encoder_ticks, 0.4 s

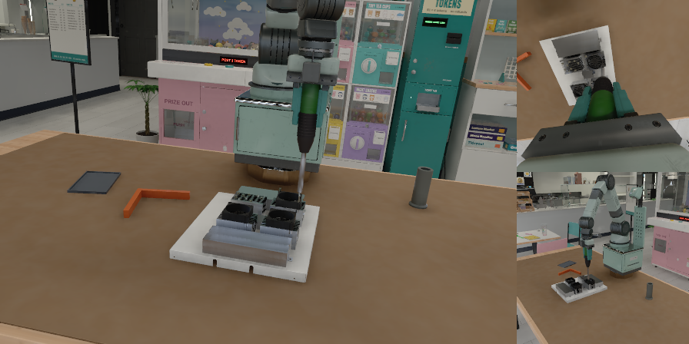R joints -10 21 10 121 -6 39 25, 374 95 257, 0 0 -100, 2 100 0, 37. Camera 1210 152 428, -93 -17 -33, -20 98 7
1937,2284,2166,3421,1982,2492,2331,37

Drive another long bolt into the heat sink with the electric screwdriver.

1934,2296,2164,3427,1978,2475,2335,27
